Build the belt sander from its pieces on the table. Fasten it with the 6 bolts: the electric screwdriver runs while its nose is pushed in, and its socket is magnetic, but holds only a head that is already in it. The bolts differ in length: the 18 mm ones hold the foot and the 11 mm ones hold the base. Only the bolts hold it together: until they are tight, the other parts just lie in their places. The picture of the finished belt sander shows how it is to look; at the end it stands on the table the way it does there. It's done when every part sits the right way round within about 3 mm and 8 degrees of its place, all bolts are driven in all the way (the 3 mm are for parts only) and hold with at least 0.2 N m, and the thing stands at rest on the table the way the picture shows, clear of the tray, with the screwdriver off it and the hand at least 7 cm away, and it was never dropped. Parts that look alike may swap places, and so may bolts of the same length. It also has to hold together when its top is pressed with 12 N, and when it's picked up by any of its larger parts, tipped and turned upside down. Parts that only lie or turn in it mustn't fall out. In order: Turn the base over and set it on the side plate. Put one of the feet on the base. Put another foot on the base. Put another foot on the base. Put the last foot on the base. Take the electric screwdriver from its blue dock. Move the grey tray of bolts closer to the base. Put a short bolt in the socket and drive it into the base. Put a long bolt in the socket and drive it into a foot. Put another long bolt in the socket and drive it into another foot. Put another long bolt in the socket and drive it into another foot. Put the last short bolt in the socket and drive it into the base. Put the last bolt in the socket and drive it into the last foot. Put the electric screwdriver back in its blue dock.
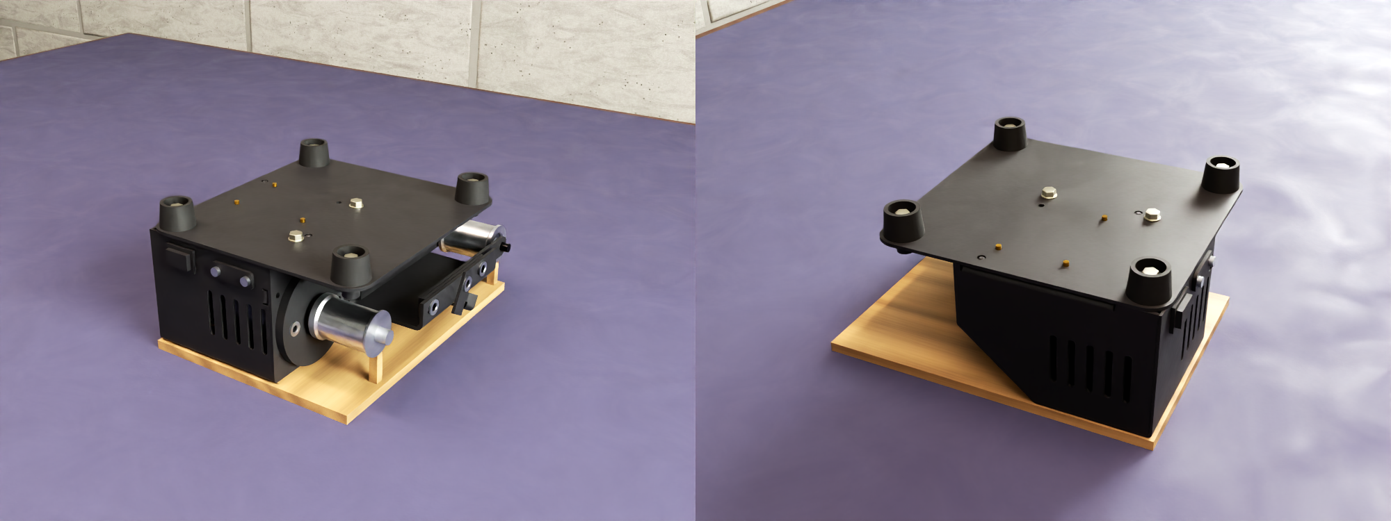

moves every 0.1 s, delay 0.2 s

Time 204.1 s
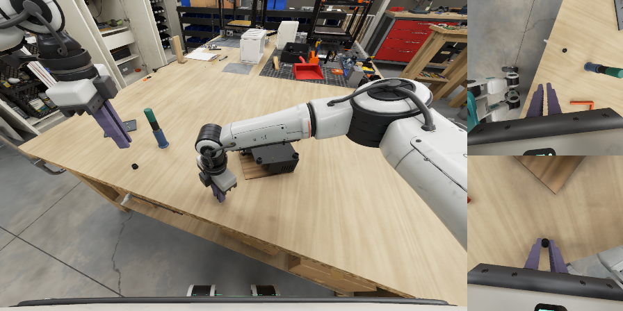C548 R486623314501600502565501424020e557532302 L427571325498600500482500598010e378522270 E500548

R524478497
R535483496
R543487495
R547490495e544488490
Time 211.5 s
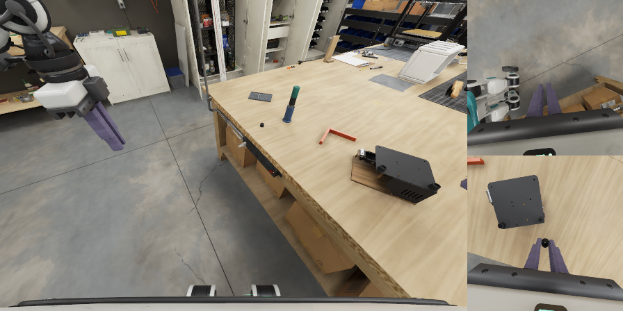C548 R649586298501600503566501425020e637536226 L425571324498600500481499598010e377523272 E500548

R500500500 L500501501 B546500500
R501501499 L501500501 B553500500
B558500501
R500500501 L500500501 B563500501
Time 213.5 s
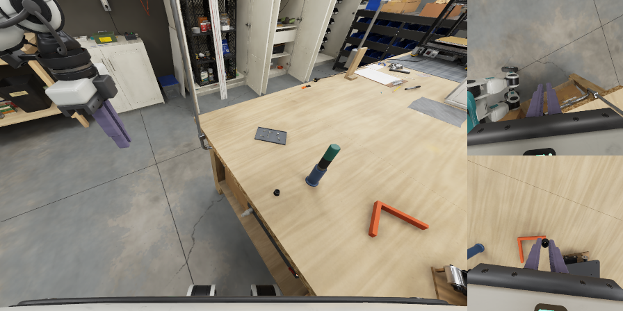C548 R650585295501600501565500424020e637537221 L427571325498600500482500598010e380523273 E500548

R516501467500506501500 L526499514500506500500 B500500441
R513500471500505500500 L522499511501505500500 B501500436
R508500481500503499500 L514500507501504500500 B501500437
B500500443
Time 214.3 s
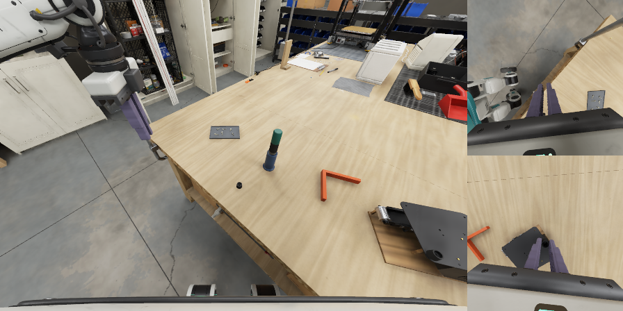C548 R656585283501600502559501419020e636540213 L436570331498600500490500599010e385520278 E500548

R486499530500494499500 L478500487500495500500
R491501518 L487500491500496500500
R497501508501499500500 L495500496
R499500503 L499499499
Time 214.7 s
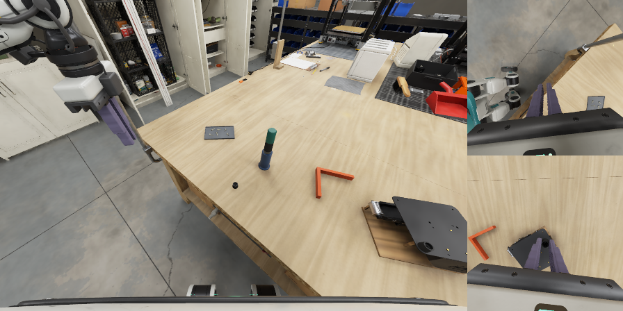C548 R651585294502600501565499424020e637536223 L428570326499600500483500599010e379522271 E500548

hold
L500500500
hold
hold
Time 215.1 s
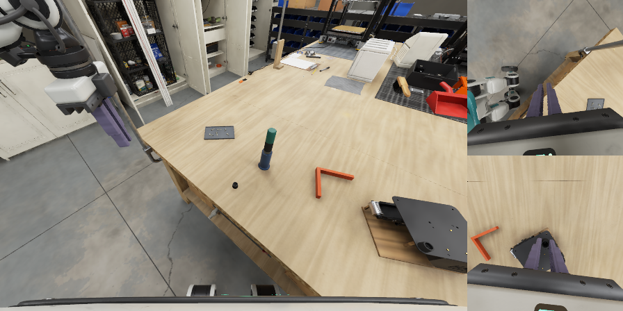C548 R650585295501600502565500424020e637536223 L427570325499600500482500598010e378522271 E500548

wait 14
R500501500
R501507499500504500500
R502515499500507500500
R503521498500507500500
R503523497500506501500
R502524498
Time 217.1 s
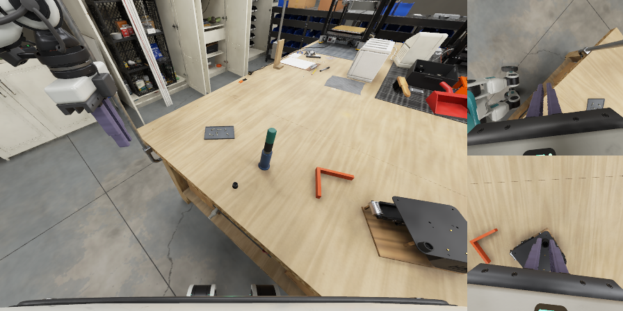C548 R651589295501600501560500420020e637536222 L427570325499600500482500598010e378522271 E500548

R500523499
R500519500
R500513500
R500507500
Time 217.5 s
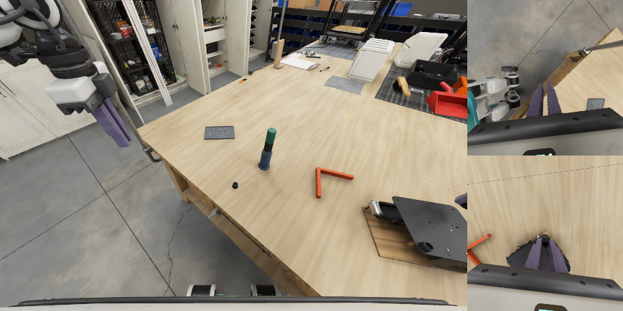C548 R652599294501600501556501417020e637537220 L427570325499600500482500598010e378522271 E500548

hold
hold
hold
hold
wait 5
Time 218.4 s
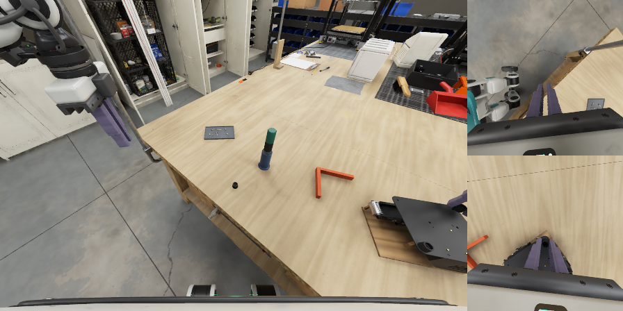C548 R652602294501600501556501417020e637537220 L427570325499600500482500598010e378522271 E500548

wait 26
R501501501
R501503502
R500505502
R499504501
hold
R500501500
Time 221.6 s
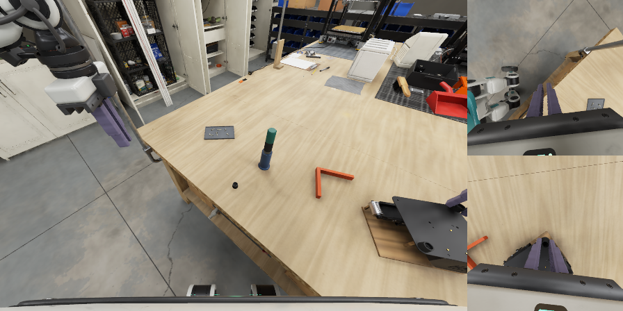C548 R652603295501600501556501417020e637537221 L427570325499600500482500598010e378522271 E500548

hold
hold
hold
hold
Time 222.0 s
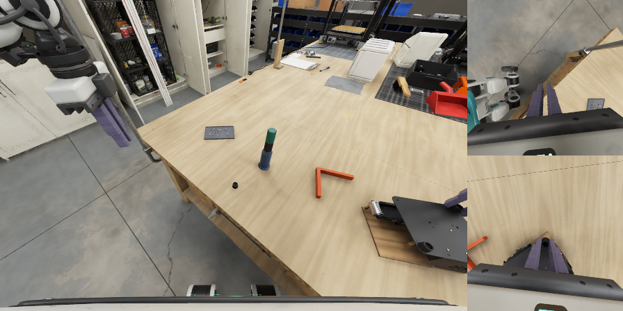C548 R652604295501600501556501417020e637537221 L427570325499600500482500598010e378522271 E500548

hold
hold
R500500500500500500515
R500500500500500500512
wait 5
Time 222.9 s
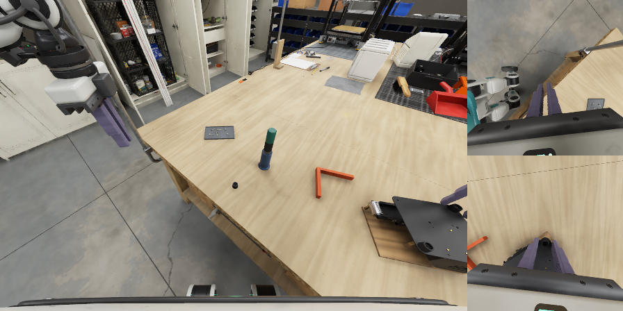C548 R652604295501600501556501417032e637537221 L427570325499600500482500598010e378522271 E500548

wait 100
R500499500
R500494500
R500487500
R497480500
R492477501500500500510
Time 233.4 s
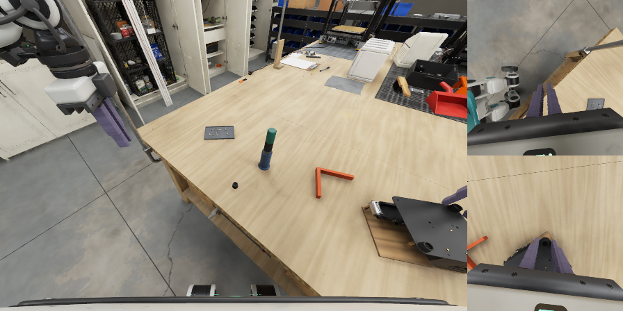C548 R652601295501600501556501417032e637537221 L427570325499600500482500598010e378522271 E500548

R480483504
R467493507
R459500509
R456503509
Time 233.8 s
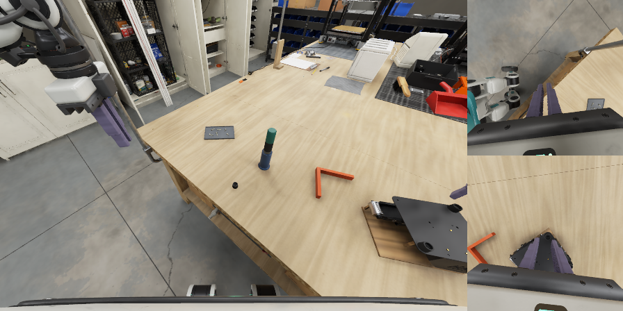C548 R645594296501600502556501417032e637536222 L427570325499600500482500598010e378522271 E500548

R454504510
R453504511500500500500
R453504511
R453504511
